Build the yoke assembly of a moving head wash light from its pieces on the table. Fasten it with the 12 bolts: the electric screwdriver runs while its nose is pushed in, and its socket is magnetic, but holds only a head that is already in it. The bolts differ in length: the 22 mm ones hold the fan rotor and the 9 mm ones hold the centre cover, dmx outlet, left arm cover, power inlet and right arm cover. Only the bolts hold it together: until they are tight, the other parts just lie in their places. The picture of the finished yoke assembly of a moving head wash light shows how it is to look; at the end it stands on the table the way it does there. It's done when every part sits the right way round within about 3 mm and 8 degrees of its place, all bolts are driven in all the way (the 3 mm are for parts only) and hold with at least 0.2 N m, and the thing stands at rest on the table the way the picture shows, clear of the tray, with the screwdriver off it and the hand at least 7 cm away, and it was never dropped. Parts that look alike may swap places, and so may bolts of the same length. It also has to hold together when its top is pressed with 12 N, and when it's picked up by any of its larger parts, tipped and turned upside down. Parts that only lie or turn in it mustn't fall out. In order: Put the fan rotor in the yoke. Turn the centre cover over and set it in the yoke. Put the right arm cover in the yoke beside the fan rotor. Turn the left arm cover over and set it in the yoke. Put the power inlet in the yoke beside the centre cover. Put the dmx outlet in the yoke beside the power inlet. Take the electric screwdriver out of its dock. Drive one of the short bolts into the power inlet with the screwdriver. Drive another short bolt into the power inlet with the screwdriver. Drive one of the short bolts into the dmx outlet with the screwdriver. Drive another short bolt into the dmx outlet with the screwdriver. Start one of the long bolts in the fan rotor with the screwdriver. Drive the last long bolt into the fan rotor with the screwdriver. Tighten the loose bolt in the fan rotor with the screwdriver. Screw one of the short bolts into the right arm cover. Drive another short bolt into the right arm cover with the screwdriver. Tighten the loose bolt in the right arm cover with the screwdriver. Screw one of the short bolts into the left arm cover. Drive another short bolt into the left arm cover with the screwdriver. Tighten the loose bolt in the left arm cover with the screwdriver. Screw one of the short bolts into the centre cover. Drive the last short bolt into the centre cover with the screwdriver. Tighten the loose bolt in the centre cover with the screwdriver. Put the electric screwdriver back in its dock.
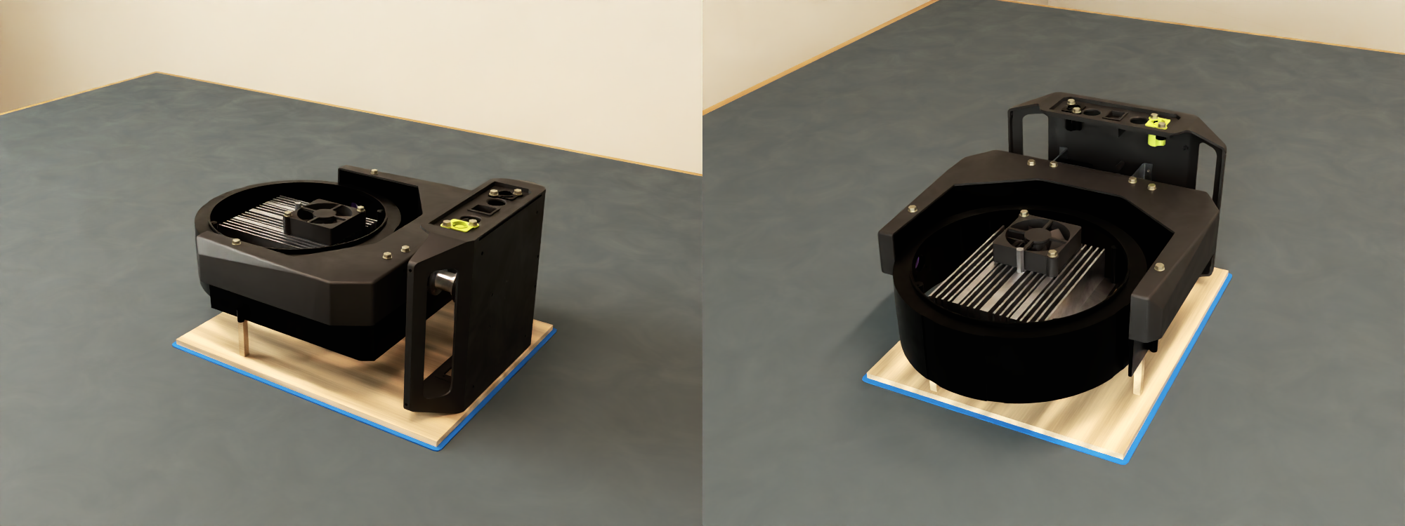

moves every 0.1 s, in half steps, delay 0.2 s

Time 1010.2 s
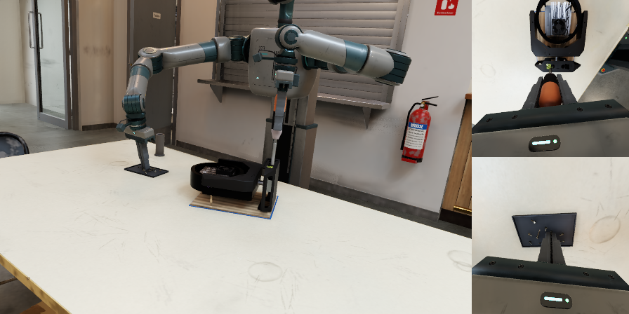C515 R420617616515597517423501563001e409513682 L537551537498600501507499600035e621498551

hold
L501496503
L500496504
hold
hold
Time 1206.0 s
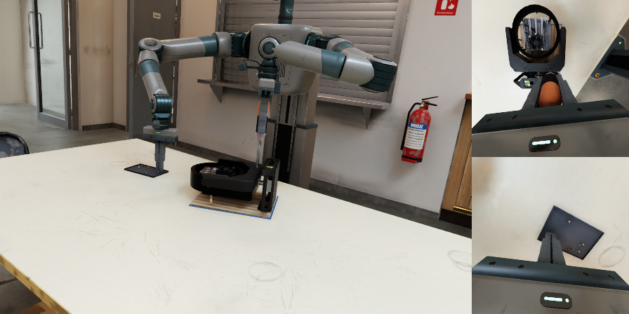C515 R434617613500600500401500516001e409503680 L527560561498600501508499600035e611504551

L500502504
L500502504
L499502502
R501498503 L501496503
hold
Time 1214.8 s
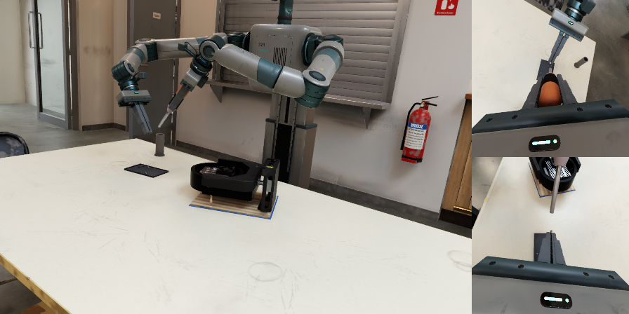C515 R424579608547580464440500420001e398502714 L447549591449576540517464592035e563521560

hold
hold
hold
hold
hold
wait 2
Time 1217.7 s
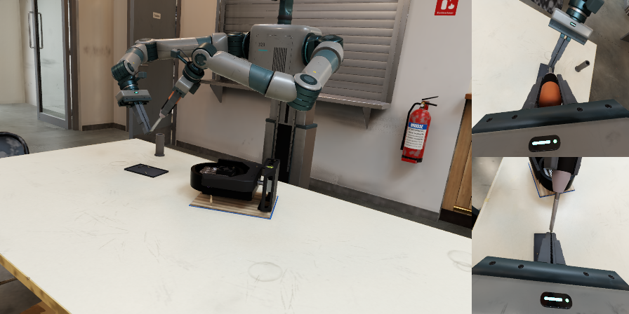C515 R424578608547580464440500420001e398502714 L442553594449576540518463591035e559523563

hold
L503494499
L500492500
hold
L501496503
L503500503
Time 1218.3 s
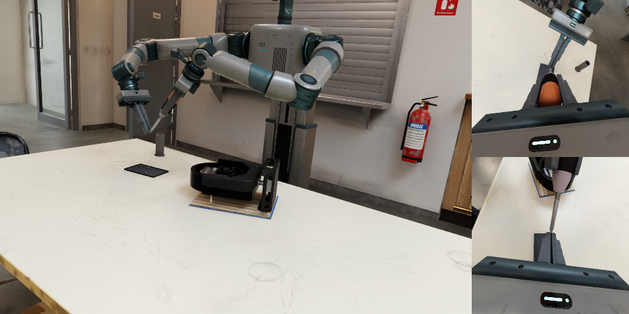C515 R424578607547580464440500420001e398502714 L441553594449576540518463591035e558523563

L502502505
hold
L500498504
hold
L499498502
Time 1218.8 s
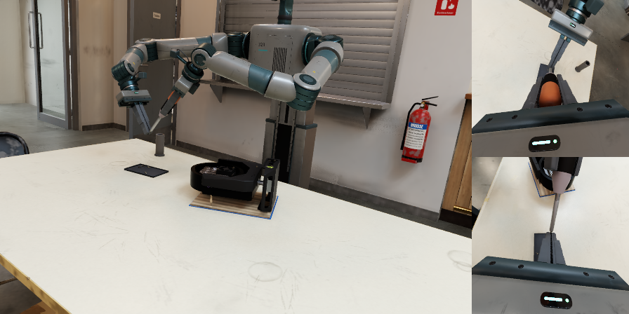C515 R424578608547581464440500420001e398502714 L441553594449576540518464591035e558523563

L502498501
L502500501499500502500
L503500503493508506500
L504500506486520511500
L503498503473540521500
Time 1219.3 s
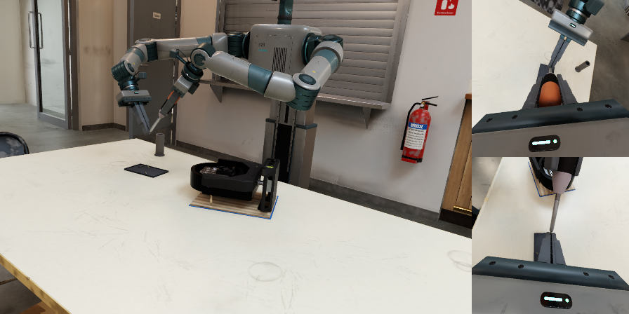C515 R423579608547581464440500420001e398502714 L441553594449576540519464591035e558523563

L502496501463558529500
L501496498452574538500
L501496498445584543500
L502498501441590548500
L502498501441590548500
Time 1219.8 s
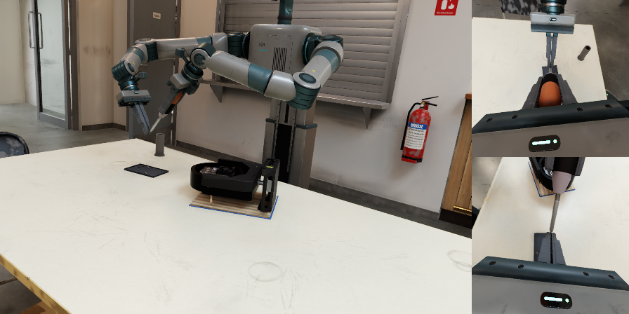C515 R424579608547581464440500420001e398502714 L441553594449576541559497581035e558522563

L502498501444586545500
L499498502449578540500
L499500502458564534500
L498500504469548525500
L501500503482528516500
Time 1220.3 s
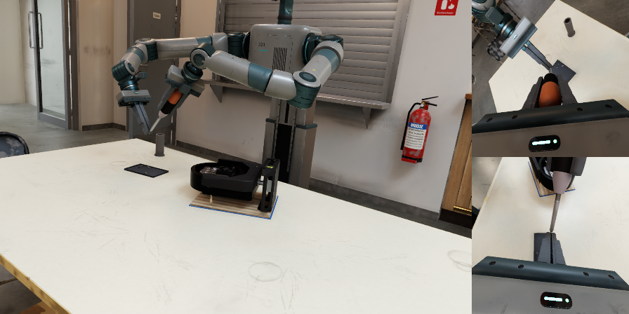C515 R424579608547581464440500420001e398502714 L441553594450576541586543526035e558521562

L501500503
hold
hold
hold
hold
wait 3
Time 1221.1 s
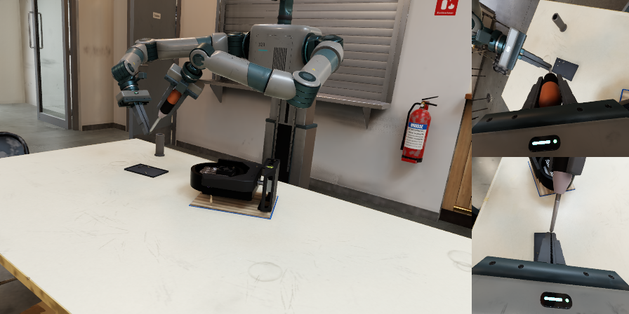C515 R423579608547581464440500420001e398502714 L441554594450576541585551511035e558521562

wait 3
L502498501
hold
L503500499
hold
L504500502
L503500503500496500500
L502500505503494497500
L502500505510486493500
L501502503517476488500
L503500503527458479500
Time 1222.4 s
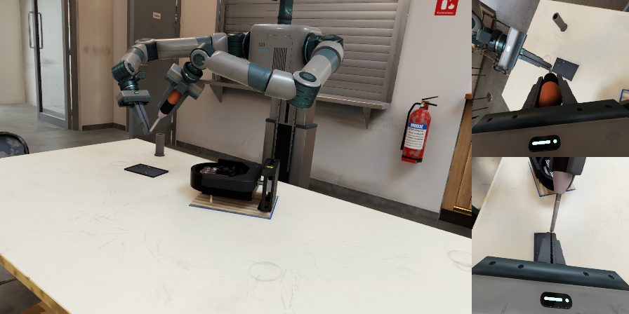C515 R423579608547581465440500420001e398502714 L441554594449576541585550513035e558521562

L504500502537444471500
L505500502547430464500
L505500504551422460500
L505500504554418459500
L504500506555416457500
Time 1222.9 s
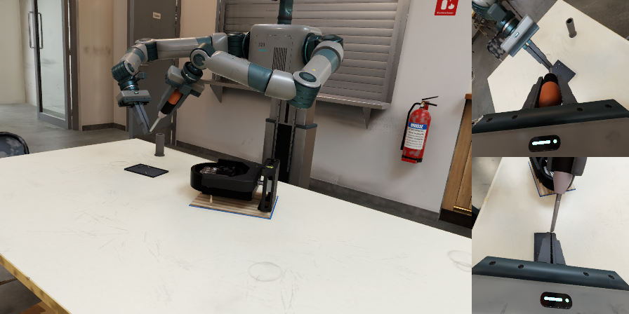C515 R424579608547581465440500420001e398502714 L441554594449576541581527552035e558522562

L502500505554418459500
L503500503553422460500
L503500503546432466500
L500502504537446473500
L500502504524464482500
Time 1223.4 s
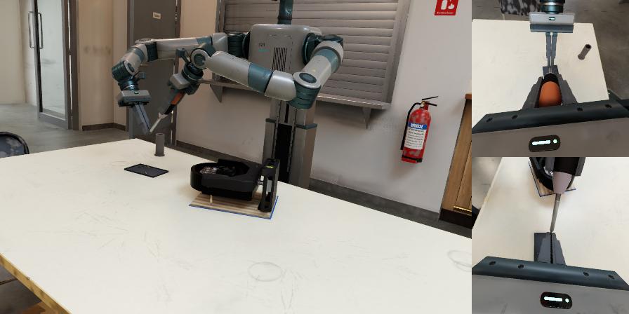C515 R423579608547581465440500420001e398502714 L441554594449576540539479590035e558523563

hold
hold
hold
hold
hold
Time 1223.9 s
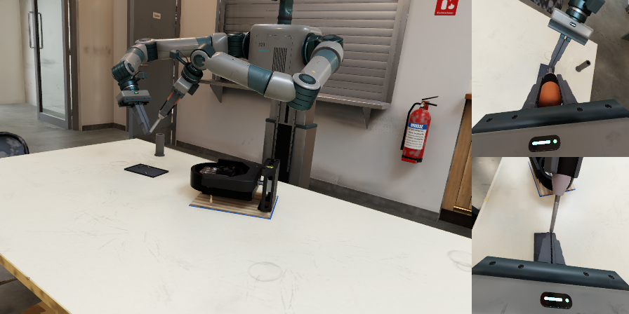C515 R424579608547581464440500420001e398502714 L441554595449576540518464591035e558523563

R504494500
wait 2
L502498501500498500500
hold
R504496500500500500514
R504496500500500500508
hold
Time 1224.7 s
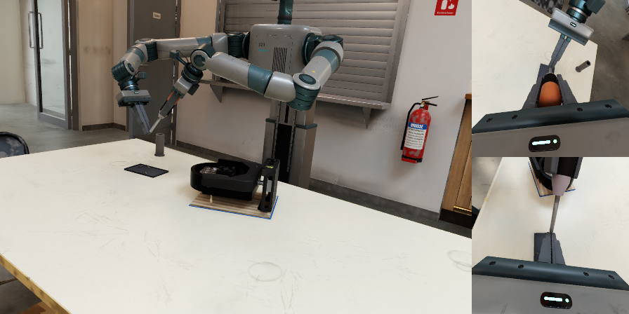C515 R424579608547581464440500420003e398502714 L441554595448576540518464591035e558523563

L504494502
L504494502500500500500
R500494504
R499490506
R498486505
R498486505
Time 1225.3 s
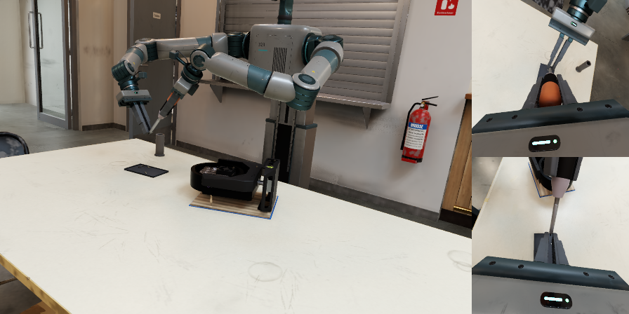C515 R424578608547581464440500420009e398501714 L440554595449576540518464591035e558523563

hold
R501492503
hold
hold
hold
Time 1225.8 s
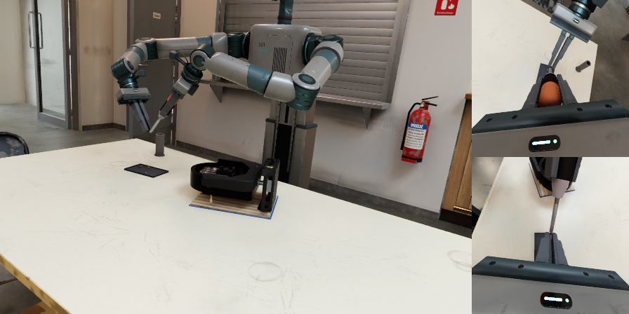C515 R423576608547581464440500420007e397501715 L440555595449576540517464592035e558523563

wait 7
R504500502502504501500 L510488498
R504504502505510498500 L517478492
R502512505514520498500 L537468486495500496500
R501518507522532495500 L559464481490500489500
R499526508532542493500 L589468474483500479500
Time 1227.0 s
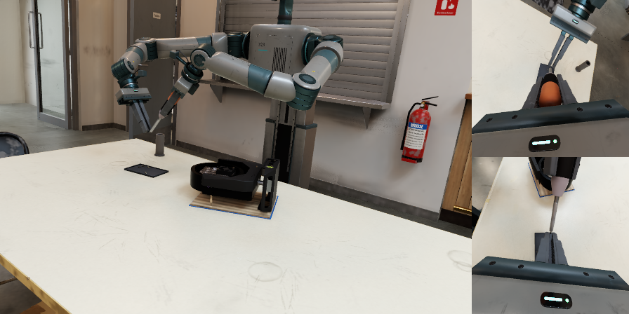C515 R423577609546581464437502422007e397500715 L442553594449576540518464592035e559522562

R497532512539552491500 L614478471480500471500
R494536513542558490500 L637488465476500467500
R494536513544562491500 L650496465473500463500
R494538513541562492500 L653498464473500463500
R497538512541564492500 L649498467474500462500
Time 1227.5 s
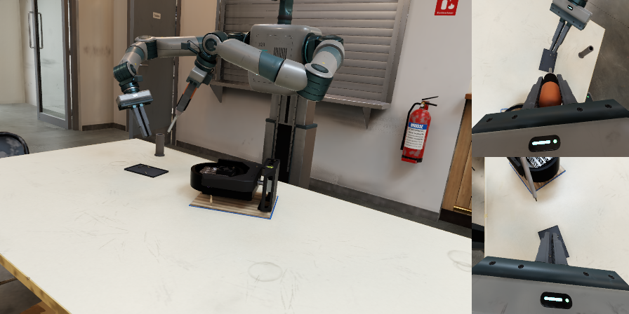C515 R422584610541587471416523451007e398498711 L462549588462588528512474596035e569511555

R495538511540564494500e508488458 L640500467474500462500
R494538513539564496500 L633504468475500464500
R493538515538564498500 L616510472477500468500
R492540518538566500500 L601518476481500474500
R493538516535568501500 L575520484487500481500
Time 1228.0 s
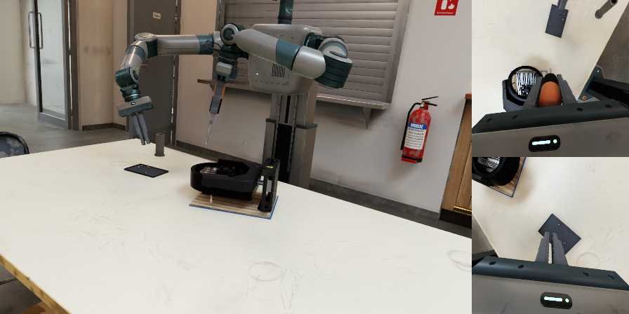C515 R420592613534592480406535502007e399496704 L491549581487599510507491599035e580502551

R493538516534568502500 L553518489491500485500e515490496
R495538515534568502500 L531512494495500491500
R495538515533568504500e514496454
R495536515531568505500 L506498501498500499500
R494534513530568507500
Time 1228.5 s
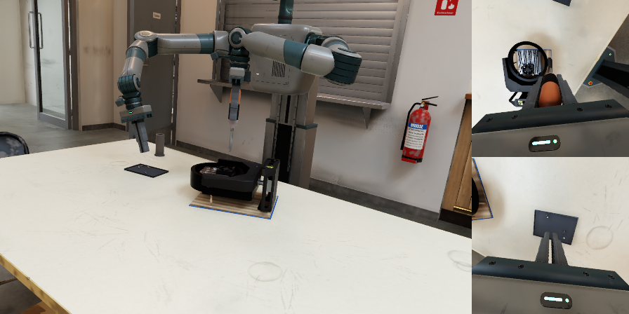C515 R419601616527596490421528554007e401495697 L504554578499600501507499600035e584500550

R494532513527566508500
R495530511527562508500
R493526510523554508500
R497522507519546506500
R498516505513534506500
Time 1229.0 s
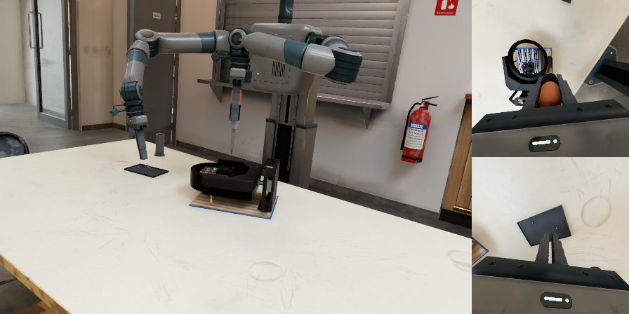C515 R417609618520598499455510589007e404495689 L504554578499600501507499600035e584500550

R499510506509524504500
R499504506505512502500
R500500504504506502500
hold
R502498501
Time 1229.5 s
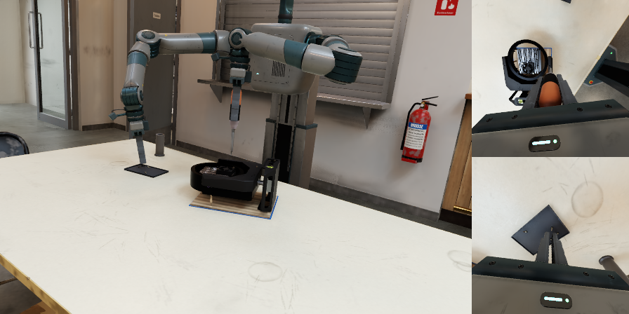C515 R416612619517598504475500597007e405495686 L504554578499600501507499600035e584500550

L502496501
hold
hold
hold
hold
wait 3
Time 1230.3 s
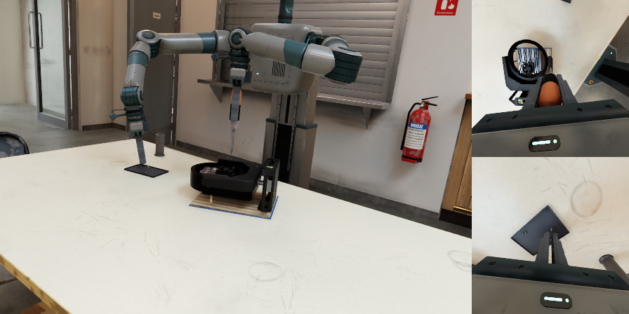C515 R416612619517598505475500597007e405495685 L504554578499600501507499600035e584500550

hold
hold
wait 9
R502502501499498497500
R502504501
R501506503500498496500
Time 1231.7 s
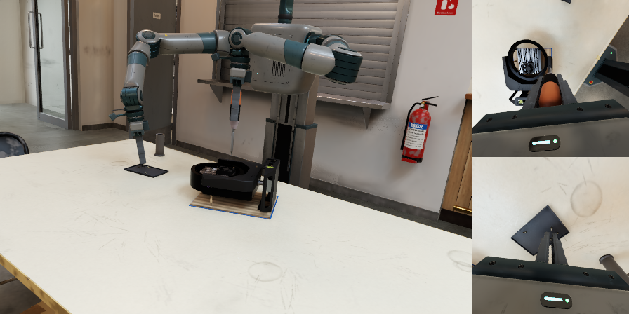C515 R416612619517598504475500597007e405495685 L504554578499600501507499600035e584500550

R501504503502498496500
R503504503502498496500
R503504503502498496500
R503504503500498496500
R501506503500498496500
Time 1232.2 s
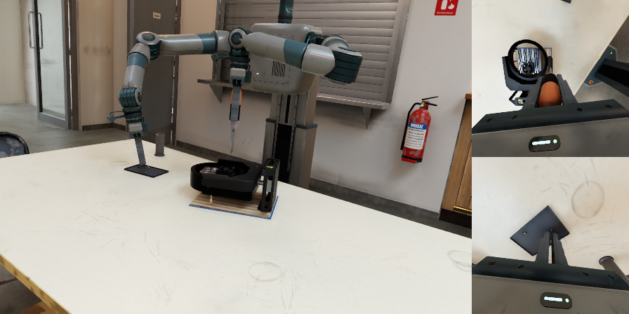C515 R416613619520598505474500596007e406498685 L504554578499600501507499600035e584500550

R501506503
R501508503
R504508502
R504508502
R503508499
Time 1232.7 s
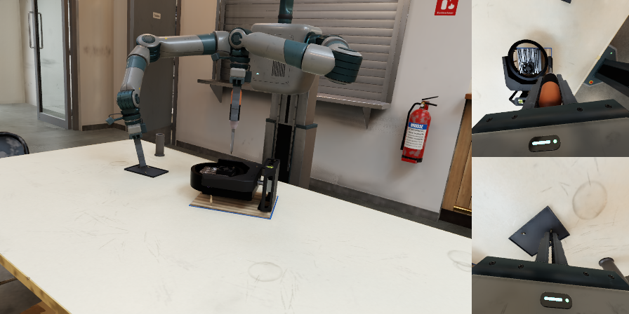C515 R416615620522597506473501596007e406500685 L504554578499600501507499600035e584500550

hold
hold
hold
R501500503500500500493
hold
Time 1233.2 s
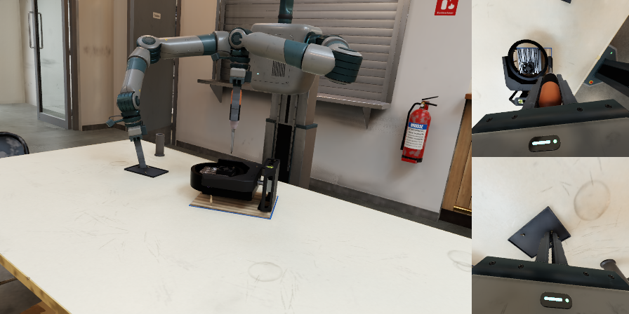C515 R417617619522597506473501596007e406501685 L504554578499600501507499600035e584500550

hold
hold
hold
hold
hold
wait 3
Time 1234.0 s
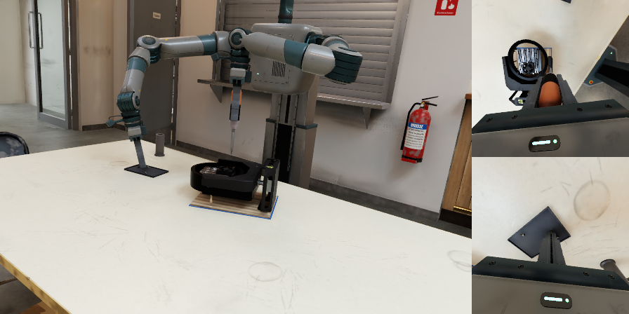C515 R416617619522597506473500596001e406501685 L504554578499600501507499600035e584500550

hold
hold
hold
hold
hold
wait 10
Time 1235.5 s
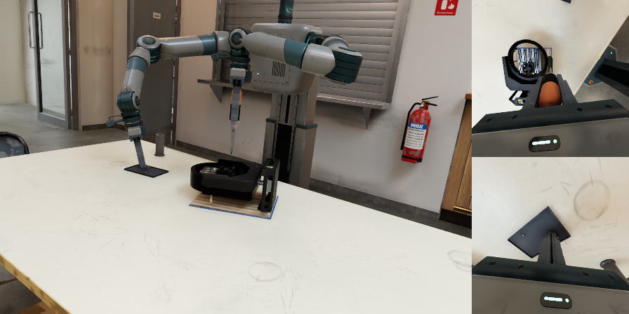C515 R416617619522597506473500596001e406501685 L504554578499600501507499600035e584500550

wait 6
L501498503
L497506501
L493516501
L491522500
L493522501
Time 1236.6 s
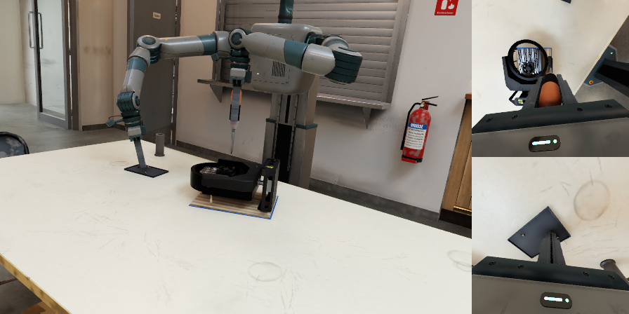C515 R416617619522597506473500596001e406501685 L504555578499600501507499600035e584501550

L497514501
hold
hold
hold
L502496501
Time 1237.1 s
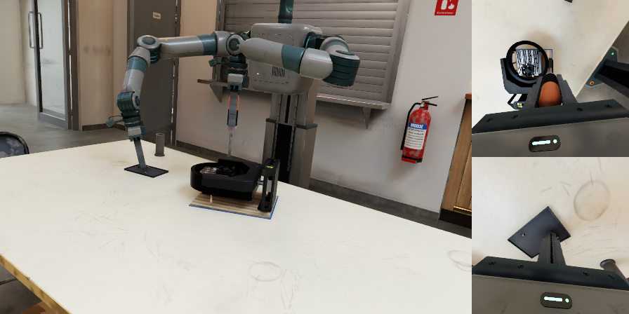C515 R416617619522597506473500596001e406501685 L503559578499600501507499600035e583503551

hold
L502498501
L502500501
L501504503
L501506503
L501506503
L503504503
L503502503
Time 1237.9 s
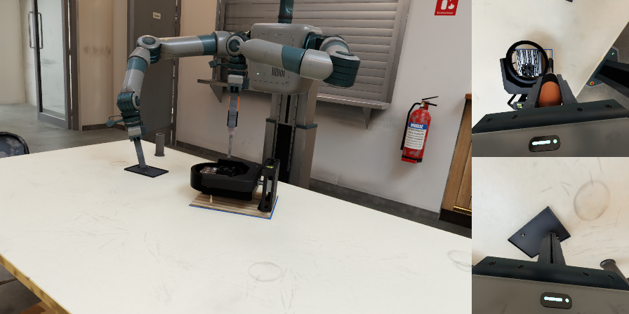C515 R416617619522597506473500596001e406501685 L503560578499600501507499600035e583503551

R502498501 L502496501
L502496501
hold
hold
hold
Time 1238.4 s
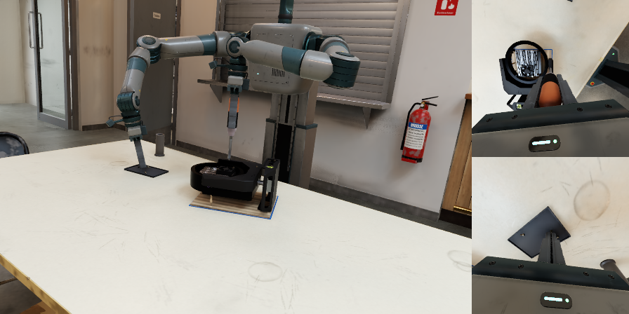C515 R416617619522597506473500596001e406501685 L503560578499600501507499600035e583504551

hold
hold
hold
L501494503
hold
hold
hold
L501496503
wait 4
L503498503
L503500503
hold
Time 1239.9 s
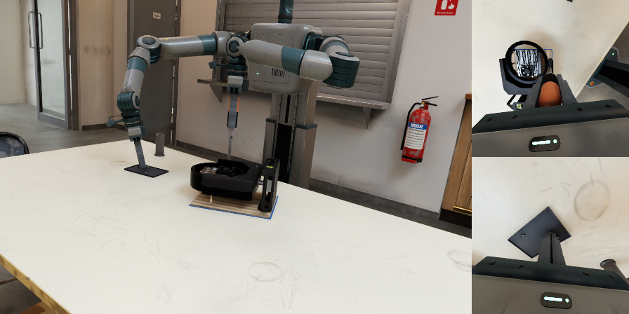C515 R416617619522597506473501596001e406501685 L503560578499600501507499600035e583503551

L502500501
L500502500
L502496501
hold
hold
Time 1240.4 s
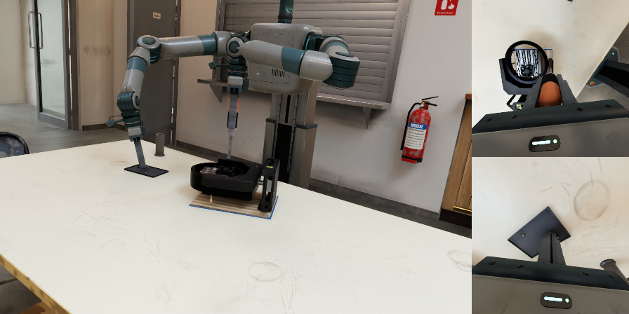C515 R417617619522597506473501596001e406501685 L503561578499600501507499600035e583504551

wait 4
L501498503
L501502503
L501504503
L502508501
L504508502
L503506503
